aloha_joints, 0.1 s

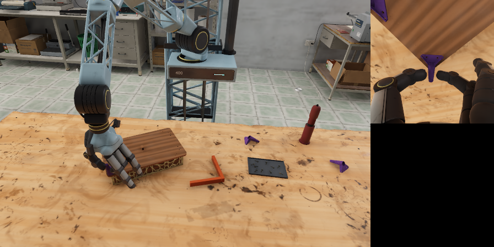R joints 41 52 34 90 -35 50 -68, 761 -245 88, -1 -1 -100, 28 96 -1, 20, tips 0 -24 158, 30 103 172, 0 19 160, -30 109 170. Torso joints 479. Camera 1359 60 702, -83 -6 -56, -8 100 2
[0.718, 0.908, 0.587, 1.563, -0.619, 0.869, -1.182, 0.13, 0.000, -0.024, 0.158, 0.030, 0.103, 0.172, 0.000, 0.019, 0.160, -0.030, 0.109, 0.170, 0.479]

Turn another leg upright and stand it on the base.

[0.718, 0.908, 0.587, 1.562, -0.620, 0.869, -1.182, 0.20, 0.000, -0.028, 0.158, 0.030, 0.120, 0.161, 0.000, 0.025, 0.160, -0.030, 0.119, 0.162, 0.479]
